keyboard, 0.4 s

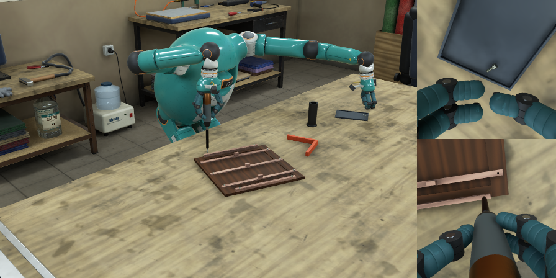R -10 629 1628, -4 100 -3, -95 -5 -30, 20, tips 0 -19 145, 12 17 146, -12 20 147. L 738 768 2052, 17 99 -1, -9 2 100, 4, tips 0 11 129, 12 -10 130, -12 -10 131. Base. Camera 813, 0 41 91, 100 1 0

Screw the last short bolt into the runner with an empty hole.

R> x15 L> f29 q1
